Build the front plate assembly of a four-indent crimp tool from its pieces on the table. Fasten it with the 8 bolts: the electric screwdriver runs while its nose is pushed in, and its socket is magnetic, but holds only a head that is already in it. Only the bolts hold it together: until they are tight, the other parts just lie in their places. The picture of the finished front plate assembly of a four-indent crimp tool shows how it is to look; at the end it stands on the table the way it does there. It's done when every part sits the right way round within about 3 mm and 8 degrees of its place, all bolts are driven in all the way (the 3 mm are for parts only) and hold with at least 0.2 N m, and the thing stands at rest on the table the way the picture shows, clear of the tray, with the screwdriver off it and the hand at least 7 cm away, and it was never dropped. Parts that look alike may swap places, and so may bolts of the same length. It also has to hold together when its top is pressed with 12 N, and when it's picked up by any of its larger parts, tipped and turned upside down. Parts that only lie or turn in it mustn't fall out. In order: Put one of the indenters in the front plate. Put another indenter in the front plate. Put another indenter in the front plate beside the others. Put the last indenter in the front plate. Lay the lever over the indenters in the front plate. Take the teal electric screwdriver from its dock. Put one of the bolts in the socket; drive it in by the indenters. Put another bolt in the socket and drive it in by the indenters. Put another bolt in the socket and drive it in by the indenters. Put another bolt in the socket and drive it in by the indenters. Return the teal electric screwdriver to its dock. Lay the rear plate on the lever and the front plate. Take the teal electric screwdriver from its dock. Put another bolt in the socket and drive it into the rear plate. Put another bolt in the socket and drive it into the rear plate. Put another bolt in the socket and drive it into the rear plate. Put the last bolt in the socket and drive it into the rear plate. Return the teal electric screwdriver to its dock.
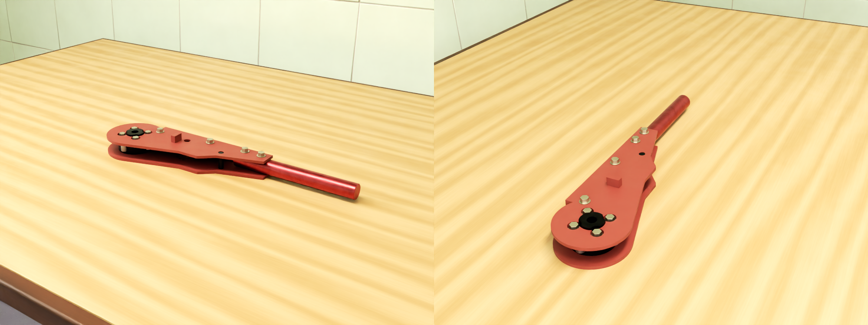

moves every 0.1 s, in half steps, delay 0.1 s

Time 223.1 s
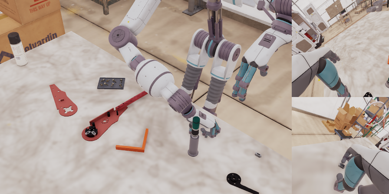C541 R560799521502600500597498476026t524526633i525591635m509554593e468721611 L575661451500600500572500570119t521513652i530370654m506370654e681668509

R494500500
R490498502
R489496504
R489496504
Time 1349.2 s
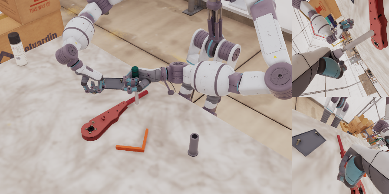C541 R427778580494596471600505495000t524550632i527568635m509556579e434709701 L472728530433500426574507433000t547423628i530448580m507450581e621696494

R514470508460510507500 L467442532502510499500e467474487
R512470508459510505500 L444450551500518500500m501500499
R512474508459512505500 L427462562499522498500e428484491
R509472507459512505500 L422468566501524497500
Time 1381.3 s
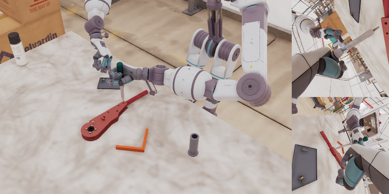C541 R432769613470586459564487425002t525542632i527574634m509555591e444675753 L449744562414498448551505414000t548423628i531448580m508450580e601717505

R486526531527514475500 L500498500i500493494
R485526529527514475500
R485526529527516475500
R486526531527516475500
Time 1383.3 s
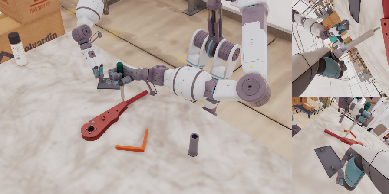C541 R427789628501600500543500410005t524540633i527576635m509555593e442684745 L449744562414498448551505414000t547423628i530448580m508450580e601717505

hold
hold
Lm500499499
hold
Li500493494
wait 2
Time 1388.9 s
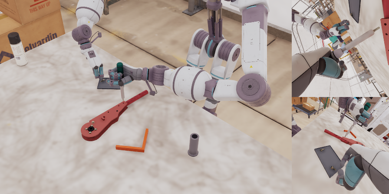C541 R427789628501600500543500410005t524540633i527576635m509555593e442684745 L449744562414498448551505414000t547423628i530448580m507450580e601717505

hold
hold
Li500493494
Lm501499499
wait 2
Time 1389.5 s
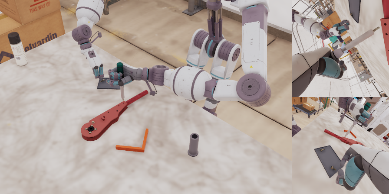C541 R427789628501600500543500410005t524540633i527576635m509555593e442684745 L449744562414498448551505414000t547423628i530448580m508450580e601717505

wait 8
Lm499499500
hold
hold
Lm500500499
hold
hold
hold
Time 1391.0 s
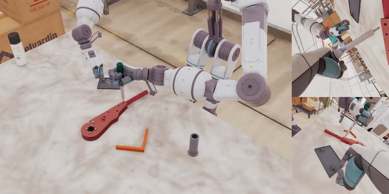C541 R427789628501600500543500410005t524540633i527576635m509555593e442684745 L449744562414498448551505414000t547423628i530448580m507450580e601717505

hold
Lm501500499
hold
Li502493493
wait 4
Li500493494
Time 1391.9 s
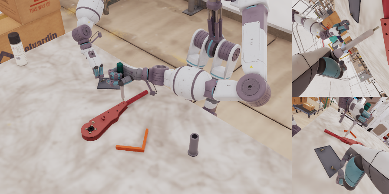C541 R427789628501600500543500410005t524540633i527576635m509555593e442684745 L449744562414498448551505414000t548423628i531448580m508450580e601717505

hold
Lm499499499
hold
L500500500
L499504498
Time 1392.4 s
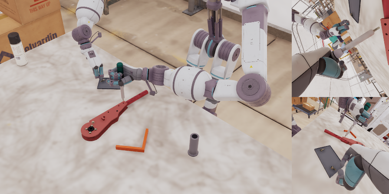C541 R427789628501600500543500410005t524540633i527576635m509555593e442684745 L449744562414498448551505414000t547423628i530448580m507450580e601717505

L499506498
L499510498
L500512500
L500514500
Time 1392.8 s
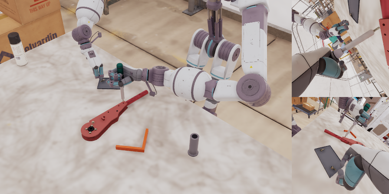C541 R427789628501600500543500410005t524540633i527576635m509555593e442684745 L449746562414498448551505414000t547423628i530448580m507450580e601718506

L500510500
Lm501499499e497496499
L501502502
hold
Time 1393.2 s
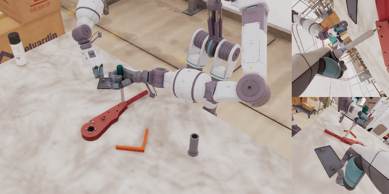C541 R427788628501600500543500410005t524540633i527576635m509555593e442684745 L449747562414498448551505414000t547423628i530448580m508450580e601718507

L503504501
hold
hold
L500500500
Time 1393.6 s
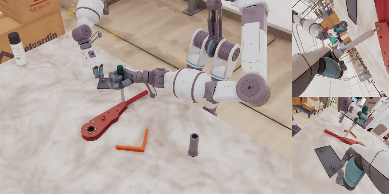C541 R427788628501600500543500410005t524540633i527576635m509555593e442684745 L449748562414498448551505414000t547423628i530448580m508450580e601719507

hold
L500502500
hold
Lm499500498
hold
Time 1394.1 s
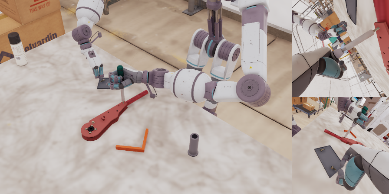C541 R427789628501600500543500410005t524540633i527576635m509555593e442684745 L449748562414498448551505414000t547423628i530448580m507450580e601719507

L499500498
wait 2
L500502500m500500499
L500504500
L500504500
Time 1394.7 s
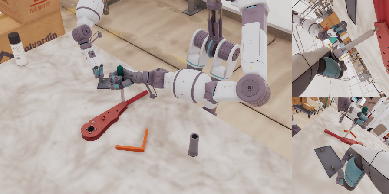C541 R427788628501600500543500410005t524540633i527576635m509555593e442684745 L449749562414498448551505414000t547423628i530448580m507450580e601719507

L502504499m501499499
L502504499i502493493
L500506500
L498506501m500499500
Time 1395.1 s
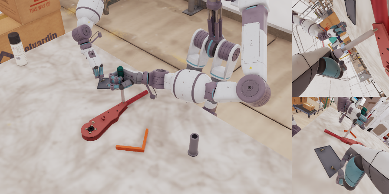C541 R427789628501600500543500410005t524540633i527576635m509555593e442684745 L449750561414498448551505414000t547423628i530448580m508450580e601720507

L500506500
L500504500i501493494
L502504499
Li500493494
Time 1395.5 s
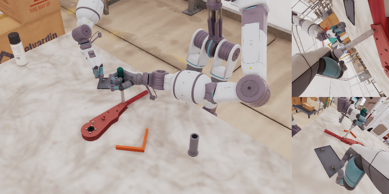C541 R427789628501600500543500410005t524540633i527576635m509555593e442684745 L449751562414498448551505414000t548423628i531448580m508450580e601720508

L500504500
L500498500m500500499
L500498500
hold
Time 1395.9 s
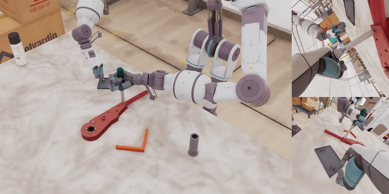C541 R427789628501600500543500410005t524540633i527576635m509555593e442684745 L449751562414498448552505414000t547423628i530448580m508450580e601720508

hold
hold
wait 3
L500502500500500500500
L500504500498500501500
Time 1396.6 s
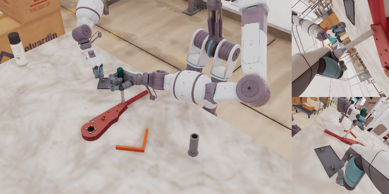C541 R427789628501600500543500410005t524540633i527576635m509555593e442684745 L449751561414498448552505414000t547423628i530448580m508450580e602721508

L502506499
L502508499498500501500
L502510499m499499498
L500510500
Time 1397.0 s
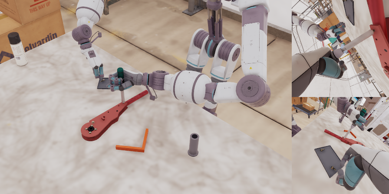C541 R427789628501600500543500410005t524540633i527576635m509555593e442684745 L449751562414497448552505414000t547423628i530448580m508450580e602721508

hold
L502508499
hold
Lm501500499
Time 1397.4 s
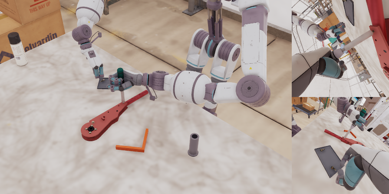C541 R427789628501600500543500410005t524540633i527576635m509555593e442684745 L449752562415498448552505415000t547423628i530448580m507450580e602721508

Li502493493
hold
L500508500
hold
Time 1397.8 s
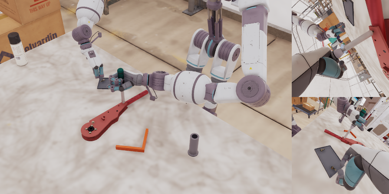C541 R427789628501600500543500410005t524540633i527576635m509555593e442684745 L449752561415498448552505415000t547423628i530448580m508450580e602721508

hold
hold
hold
hold
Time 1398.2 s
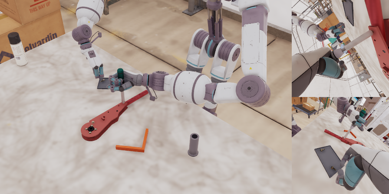C541 R427789628501600500543500410005t524540633i527576635m509555593e442684745 L449752562414498448552505414000t547423628i530448580m508450580e602721509

L500508500i501493494
Lm500499500
L503508501
hold
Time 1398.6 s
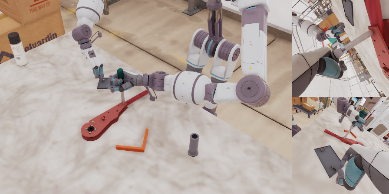C541 R427788628501600500543500410005t524540633i527576635m509555593e442684745 L449753562414498448552505414000t547423628i530448580m508450580e602721509

hold
Li500493493
L500506500
hold
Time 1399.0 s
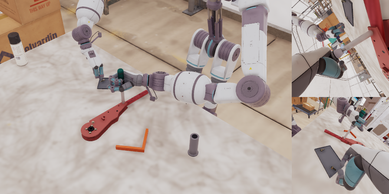C541 R427788628501600500543500410005t524540633i527576635m509555593e442684745 L449753562414498448552505414000t547423628i530448580m508450580e602722509

L500508500m500499499
hold
hold
L502506499
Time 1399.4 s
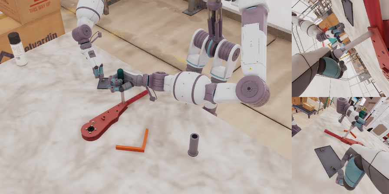C541 R427788628501600500543500410005t524540633i527576635m509555593e442684745 L449753562415498448552505415000t547423628i529449579m508450580e602722509

L502506499497502503500i502493494
Lm500500499
L502508499
L502508499
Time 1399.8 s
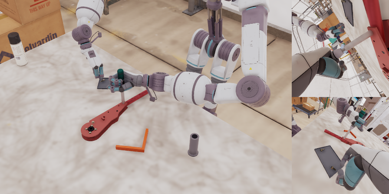C541 R427788628501600500543500410005t524540633i527576635m509555593e442684745 L449753562414497449551506414000t547423628i530448580m508450580e602722509

hold
hold
Lm499500498
hold
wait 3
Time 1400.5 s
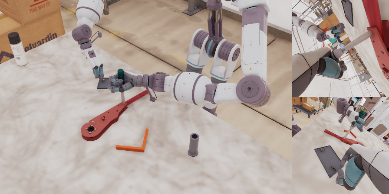C541 R427788628501600500543500410005t524540633i527576635m509555593e442684745 L449753562414497449551505414000t547423628i530448580m507450580e602722509

Lm501500499
hold
L500502500498500501500
L499500498
L501498497498500501500
L502500499
hold
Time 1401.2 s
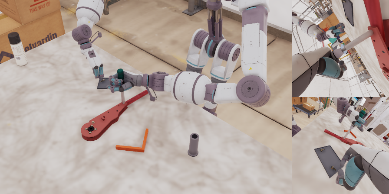C541 R427789628501600500543500410005t524540633i527576635m509555593e442684745 L449753561414498449551505414000t547423628i530448580m508450580e602721509

Li500492494
L500504500
L500508500
L500510500m500499499
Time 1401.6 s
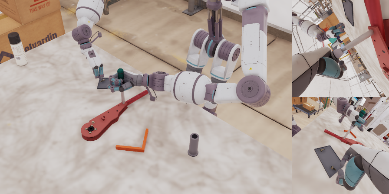C541 R427788628501600500543500410005t524540633i527576635m509555593e442684745 L449753562414498448551505414000t547423628i529448580m508450580e602722509

L502510499497500503500
hold
Li502492494
L500506500
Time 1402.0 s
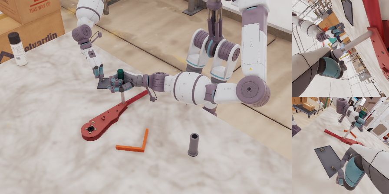C541 R427788628501600500543500410005t524540633i527576635m509555593e442684745 L449753562415497448552506415000t547423628i529448580m508450580e602723510

hold
L500506500
hold
hold
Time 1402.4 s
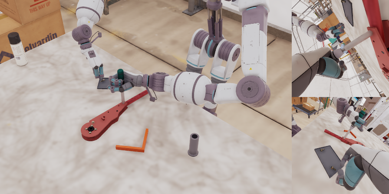C541 R427788628501600500543500410005t524540633i527576635m509555593e442684745 L449753562414497449551505414000t547423628i530448580m508450580e602722509

hold
hold
hold
hold
Li501493493
Lm500500499
hold
hold
hold
hold
hold
Lm499500499
hold
hold
hold
hold
Li502493494m501500499
hold
hold
hold
hold
hold
hold
hold
Li501493494
hold
hold
hold
hold
hold
hold
hold
hold
Li501493494
hold
hold
hold
Lm499499499
hold
hold
hold
hold
hold
Lm501500499
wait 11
Li500493493
hold
hold
Lm499500499
hold
Li502493494
Lm500500499
hold
hold
hold
Lm501500499
hold
hold
hold
hold
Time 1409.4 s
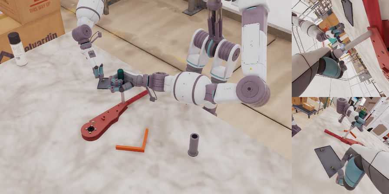C541 R427788628501600500543500410005t524540633i527576635m509555593e442684745 L449753562414497449551505414000t547423628i530448580m507450580e602722509

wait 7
Lm499499499
hold
hold
hold
Li501493493
hold
hold
R502504499 L500504500m501500499
R508510499500498500500 L501498497
R515520501500496500500 L501494497
R520524501500496500500 L500488500
R518528502 L500482500e498492494
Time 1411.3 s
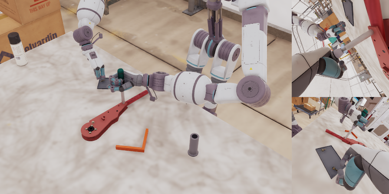C541 R429792628501600500545500411005t524540633i527576635m509555593e442686745 L449752562414497448551505414000t547423628i530448580m508450580e602722509

R511528500500498500500 L500470500
R506526500 L500468500
R504524500 L500476500
R503518501 L500482500
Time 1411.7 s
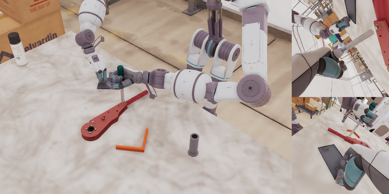C541 R431797628501600500546500411005t524540633i527576635m509555593e443689744 L449747562414495448551505414000t547423628i530448580m508450580e602720507

L500490500m499500499
hold
hold
L500500500i501493494
hold
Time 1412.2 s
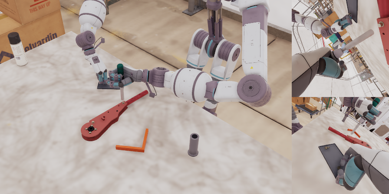C541 R431798628501600500546500411005t524540633i527576635m509555593e443689744 L449745562414495449551505414000t547423628i530448580m508450580e602719507

hold
hold
hold
Lm501499499
hold
hold
hold
hold
hold
hold
hold
Lm499500499
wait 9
R500502500 Lm501499498
R500504500
R500504500
R500504500
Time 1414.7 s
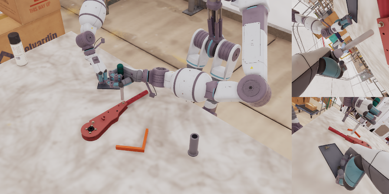C541 R431798628501600500546500411005t524540633i527576635m509555593e443690743 L449745562414495449551505414000t547423628i530448580m508450580e602719507

R500506500
R500506500 Lm500500499
R500500500
hold
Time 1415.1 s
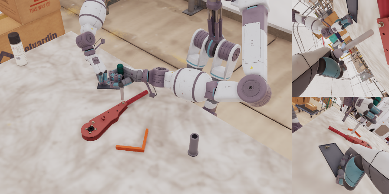C541 R431799628501600500545500411005t524540633i527576635m509555593e443690743 L449745562414495449551505414000t547423628i530448580m508450580e602719507

hold
Lm499499499
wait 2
Rt499500500
hold
Rt499503500i500497500
Rt500502499i500498499m500500499
Rt501504498i501496498m500500496
